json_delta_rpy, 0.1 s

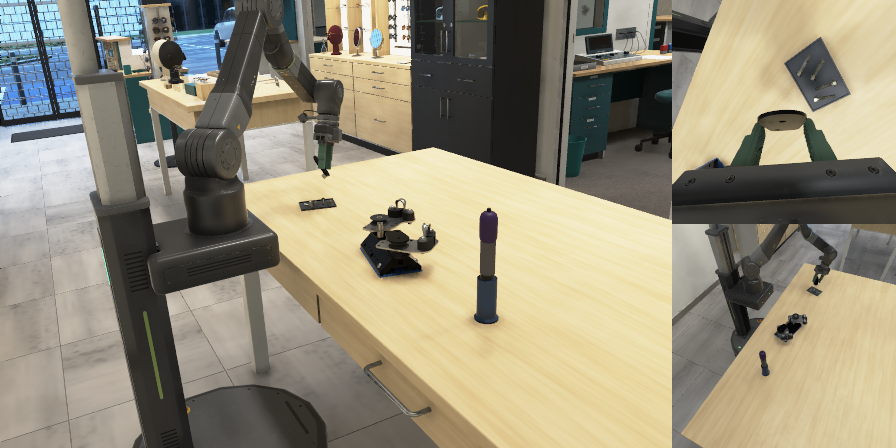R 477 273 142, -25 -19 -95, 67 68 -31, 46. Base. Camera -254 -1373 619, 39 85 -35, 90 -44 -7

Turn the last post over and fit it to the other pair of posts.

{"arm": {"position": {"x": -1.6, "y": -22.6, "z": 2.1}, "rotation": {"roll": -2.2, "pitch": -1.7, "yaw": -2.4}, "grip": 0.33}}
